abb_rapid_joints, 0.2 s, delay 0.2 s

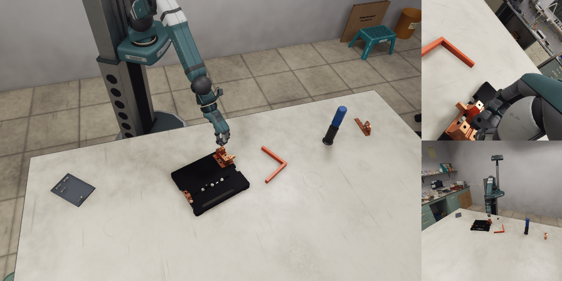R joints 41 46 87 9 -3, 574 -436 116, 0 -4 -100, 77 -63 3, 11, tips 16 33 125, 24 59 126, 6 59 125. Torso joints 606. Base. Camera 758 -1206 1047, -18 62 -76, 96 28 0
MoveAbsJ [41.4,46.5,86.6,8.6,-2.5], vmax, fine, tool0;
g_MoveTo 11.2;
Set_thumb [15.5,33.1,124.6];
Set_index [24.1,59.4,125.5];
Set_middle [6.4,59.2,125.2];
Set_torso [605.9];
Set_base [0.0,0.0,0.0];

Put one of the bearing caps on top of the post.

MoveAbsJ [41.6,46.5,86.5,8.7,-2.3], vmax, fine, tool0;
g_MoveTo 0.0;
Set_thumb [16.1,41.3,121.8];
Set_index [23.0,55.7,124.6];
Set_middle [6.0,55.4,124.3];
Set_base [0.9,0.0,-0.4];
